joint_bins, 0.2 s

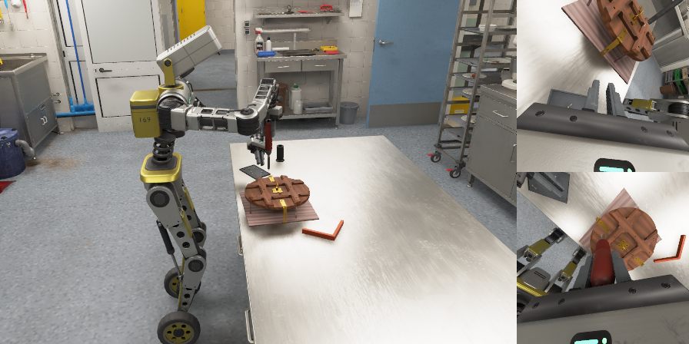R joints 88 23 -76 94 89 -103 11, 442 -61 306, 0 1 -100, 87 -50 0, 31. L joints 24 42 -39 87 -80 65 -42, 426 130 86, 2 -82 -58, -80 -36 48, 14. Torso joints 461. Base. Camera 214 -1779 926, 10 90 -42, 99 -11 -1

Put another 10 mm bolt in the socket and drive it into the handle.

125 153 131 138 128 128 113 0 137 138 114 144 92 129 211 33 128 128 128 128
